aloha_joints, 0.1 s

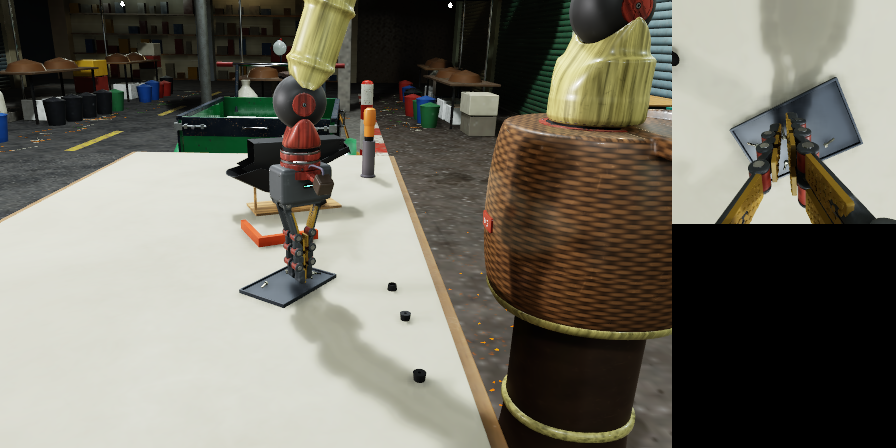R joints -14 36 30 96 -1 18 72, 542 126 34, 0 -1 -100, 84 54 -1, 6. Torso joints 289. Base. Camera 467 990 400, 2 -95 -31, -100 -2 1
[-0.241, 0.623, 0.532, 1.667, -0.010, 0.317, 1.255, 0.04, 0.289, 0.000, 0.000, 0.000]

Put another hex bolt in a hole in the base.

[-0.241, 0.605, 0.527, 1.677, -0.009, 0.332, 1.254, 0.00, 0.289, 0.000, 0.000, 0.000]
